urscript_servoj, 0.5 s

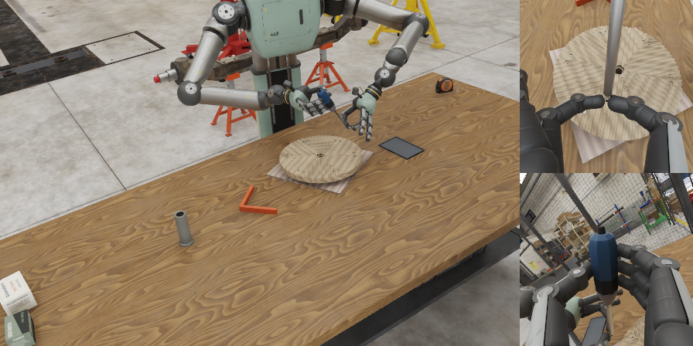R joints 46 42 -96 122 56 -22 152, 564 -16 1035, 86 49 15, 50 -71 -49, 24, tips 0 -23 145, 23 19 147, 0 19 146, -23 19 146. L joints 61 54 -76 105 -40 7 148, 548 73 895, 20 -75 -63, -97 -26 0, 2, tips 0 11 128, 23 -95 135, 0 -9 130, -23 -97 133. Torso joints 722. Base. Camera 2112 -591 1801, -83 17 -53, 27 96 -11
servoj([0.7997, 0.7369, -1.6705, 2.1212, 0.9827, -0.3783, 2.6571]) # right
rq_move(206) # right
set_thumb([0.000, -0.023, 0.145]) # right
set_index([0.023, 0.019, 0.147]) # right
set_middle([0.000, 0.019, 0.146]) # right
set_ring([-0.023, 0.019, 0.146]) # right
servoj([1.0588, 0.9356, -1.3286, 1.8363, -0.6937, 0.1232, 2.5890]) # left
rq_move(250) # left
set_thumb([0.000, 0.011, 0.128]) # left
set_index([0.023, -0.095, 0.135]) # left
set_middle([0.000, -0.009, 0.130]) # left
set_ring([-0.023, -0.097, 0.133]) # left
set_torso([0.722])
set_base([0.000, 0.000, 0.0000])

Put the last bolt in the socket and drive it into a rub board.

servoj([0.8343, 0.8029, -1.6618, 2.1571, 0.9279, -0.3790, 2.6988]) # right
rq_move(236) # right
set_thumb([0.000, 0.008, 0.130]) # right
set_index([0.023, 0.002, 0.140]) # right
set_middle([0.000, 0.000, 0.138]) # right
set_ring([-0.023, -0.001, 0.138]) # right
servoj([1.0492, 1.0084, -1.3282, 1.8221, -0.7085, 0.1872, 2.4992]) # left
rq_move(241) # left
set_thumb([0.000, 0.014, 0.129]) # left
set_index([0.023, -0.103, 0.129]) # left
set_middle([0.000, -0.011, 0.130]) # left
set_ring([-0.023, -0.103, 0.129]) # left
set_base([0.000, 0.000, 0.0003])
